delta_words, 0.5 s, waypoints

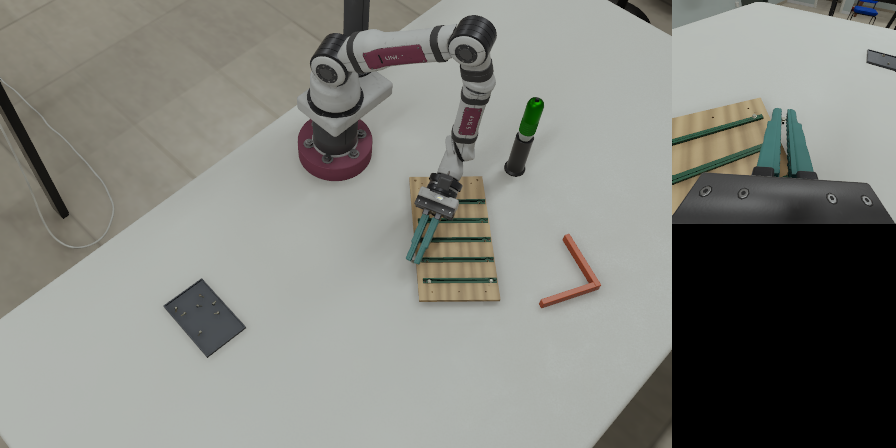R 163 1295 776, -39 45 -80, -90 -1 44, 6. Camera 1345, 0 83 55, 100 0 0

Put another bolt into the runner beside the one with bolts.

R right 28 down 8 away 18 tipnear 5 ccw 26 tipleft 1 close 6
